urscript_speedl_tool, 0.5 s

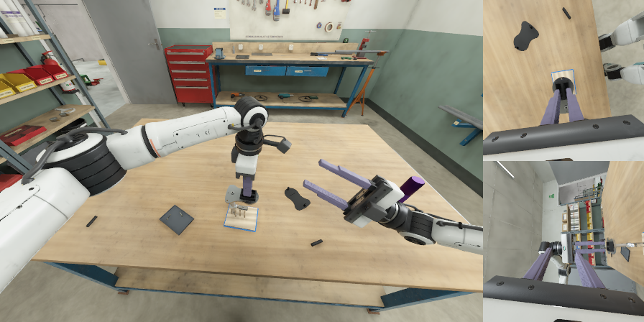R 191 306 284, -87 -27 41, -35 93 -14, 60. L 21 417 324, 1 100 0, -18 0 -98, 17. Base. Head -4 42. Camera 600, 0 67 74, 100 0 0

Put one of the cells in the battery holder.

speedl(in_tool([0.000, 0.000, 0.000, 0.00, 0.00, 0.00]), a=5) # right
rq_move(134) # right
speedl(in_tool([0.003, 0.000, 0.004, 0.00, 0.00, 0.00]), a=5) # left
rq_move(239) # left
set_base([0.000, 0.000, 0.000])
set_head([0.00, 0.00])
